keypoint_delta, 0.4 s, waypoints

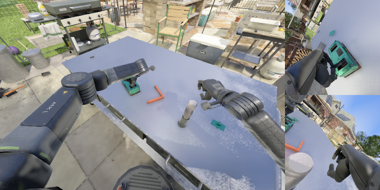R 302 409 381, 4 89 46, -13 -46 88, 7, tips 18 31 106, 18 64 108, 7 44 74, -10 40 66, -21 39 60. L -90 511 553, -20 97 -11, 52 1 -86, 1, tips 18 -34 106, 19 -55 108, 7 -45 63, -10 -43 56, -22 -42 51. Base. Head 6 45. Camera 595, -1 75 66, 100 1 0

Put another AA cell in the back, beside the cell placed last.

R500500500501502496499498504t500500500i501500500m500500500r500500499l500500500 L493505497512503512517503505t500492497i502510493m500500500r500500500l500500500 B500500500
